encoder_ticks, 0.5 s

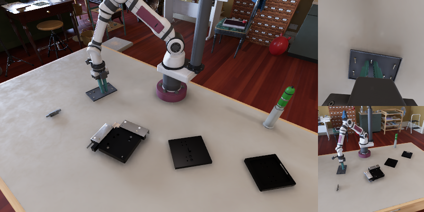R joints 52 42 111 -8 32 -144, 229 -299 15, 0 0 -100, 99 -11 0, 12. Camera 693 424 652, -59 -43 -68, -60 80 1
2644,2523,3313,1954,2406,409,12

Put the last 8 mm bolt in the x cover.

2644,2525,3313,1955,2404,410,0
